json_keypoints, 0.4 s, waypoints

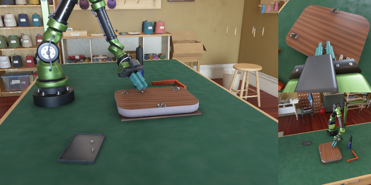R 372 -78 67, 42 -63 -65, -83 -56 1, 14. Camera 200 -1078 375, 15 94 -32, 99 -16 -1
{"arm": {"points": [321.7, -2.1, 145.4, 386.5, -68.2, 67.1, 358.4, -87.3, 67.3]}}

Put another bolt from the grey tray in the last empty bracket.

{"arm": {"points": [305.9, 18.8, 112.2, 382.5, -62.4, 65.1, 354.6, -81.6, 65.0]}}
